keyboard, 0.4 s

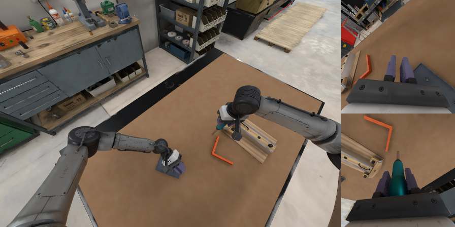R 249 478 232, -1 100 2, -100 -1 -1, 34. L 59 679 46, 69 39 -62, -67 66 -33, 14. Base. Head 0 60. Camera 769, 0 87 50, 100 0 0

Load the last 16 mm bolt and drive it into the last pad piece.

R> d77 f7 w29 x34 L> a12 f11 s20 i20 e22 j1
